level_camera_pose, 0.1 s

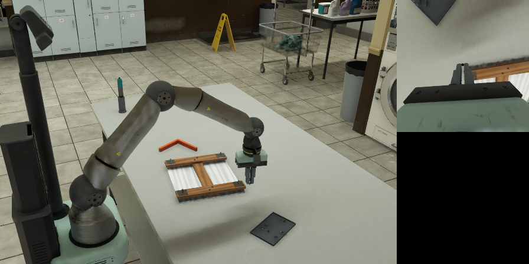R 200 830 1227, 1 100 -1, -99 1 -16, 6. Base. Camera 919, 0 45 89, 100 0 0
R550707557501600499401501484006 B500500500

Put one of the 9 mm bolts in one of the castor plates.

R544708566507596472402501479000
